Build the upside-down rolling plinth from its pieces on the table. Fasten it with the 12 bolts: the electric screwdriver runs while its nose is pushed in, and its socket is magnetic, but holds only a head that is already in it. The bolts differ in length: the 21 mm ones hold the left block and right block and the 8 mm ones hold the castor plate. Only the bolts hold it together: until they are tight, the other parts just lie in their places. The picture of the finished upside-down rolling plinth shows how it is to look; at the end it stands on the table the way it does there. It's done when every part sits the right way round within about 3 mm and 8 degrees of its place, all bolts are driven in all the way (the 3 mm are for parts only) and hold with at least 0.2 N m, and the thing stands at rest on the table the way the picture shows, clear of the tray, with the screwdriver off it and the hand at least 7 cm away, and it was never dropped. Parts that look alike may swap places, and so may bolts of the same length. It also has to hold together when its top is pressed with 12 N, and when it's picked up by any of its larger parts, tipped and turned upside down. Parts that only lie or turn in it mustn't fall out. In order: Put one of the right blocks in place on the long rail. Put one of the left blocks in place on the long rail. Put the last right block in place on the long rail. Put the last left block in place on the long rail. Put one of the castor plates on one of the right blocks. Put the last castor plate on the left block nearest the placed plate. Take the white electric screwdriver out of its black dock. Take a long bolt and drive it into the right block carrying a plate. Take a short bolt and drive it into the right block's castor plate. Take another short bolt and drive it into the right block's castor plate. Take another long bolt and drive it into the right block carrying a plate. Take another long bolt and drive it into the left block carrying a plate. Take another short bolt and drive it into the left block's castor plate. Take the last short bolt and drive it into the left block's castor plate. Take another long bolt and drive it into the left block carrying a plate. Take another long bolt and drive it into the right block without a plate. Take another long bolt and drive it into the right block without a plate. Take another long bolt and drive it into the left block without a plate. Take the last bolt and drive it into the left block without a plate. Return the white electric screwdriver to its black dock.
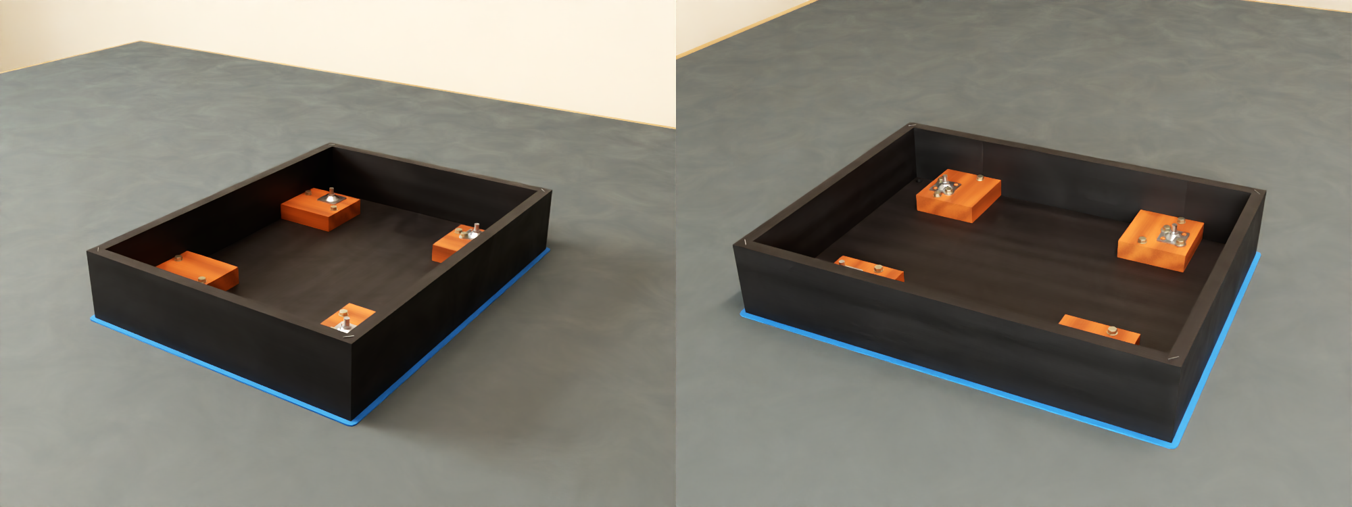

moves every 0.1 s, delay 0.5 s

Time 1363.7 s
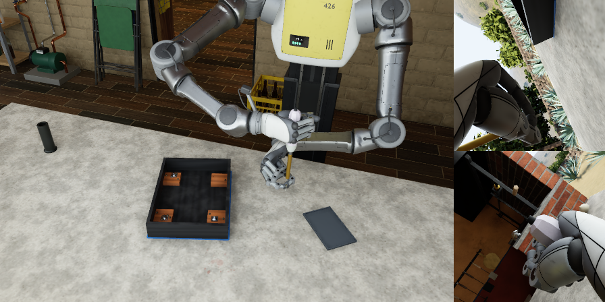C536 R560629467595494531531497405000t523566614i522544569m505543569r489540564e453623544 L544684460542524412590503544000t519454622i520443623m507453570r489455562e631672513

Ri501506494 L500498501t502497499e498497496
L501493501499498501500t502497499
L501487500498497501500t502497499
L501486500498497501500t502497499
L501488500t502497499
L501490501t502497499
L501492501t502497499
Lt502497499
L500497501t502497499
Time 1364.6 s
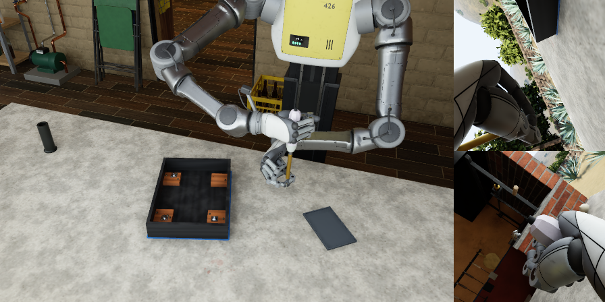C536 R560629467595494531531497405000t523566614i522544569m506543569r489540564e453623544 L545681460544523413589504546000t519454622i520443623m507453570r489455562e629671512

Lt502497499
L501499501t502497499
L501505501t502497499
L501511501t502497499
